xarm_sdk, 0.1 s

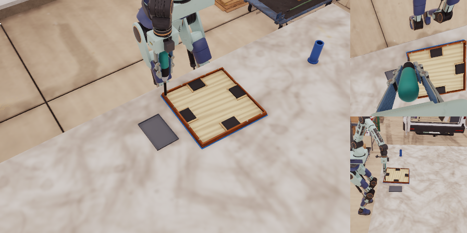R 371 -292 169, -1 0 -100, 1 100 0, 35. Base. Camera 1214 -797 1099, -53 34 -78, 56 83 -1
arm.set_servo_cartesian([371.1, -292.4, 168.9, 179.8, -0.7, 179.6])
arm.set_gripper_position(217)
base.move(0.0, 0.0, 0.0)

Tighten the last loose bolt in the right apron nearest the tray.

arm.set_servo_cartesian([370.2, -291.8, 166.9, 179.8, -0.7, 179.6])
arm.set_gripper_position(3)
base.move(0.0, -0.2, 0.0)
